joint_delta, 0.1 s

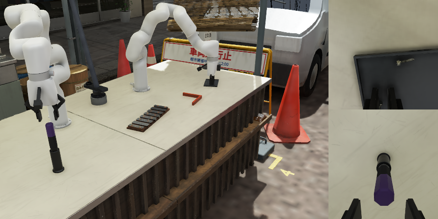R joints 19 -6 -51 116 -5 68 12, 435 -587 257, 0 0 -100, -68 -73 0, 54. L joints -17 26 -27 121 19 37 144, 424 672 34, 0 0 -100, -36 93 0, 11. Camera 1492 -1143 757, -58 70 -41, 78 63 -3

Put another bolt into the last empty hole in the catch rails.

L498497500499497503489504
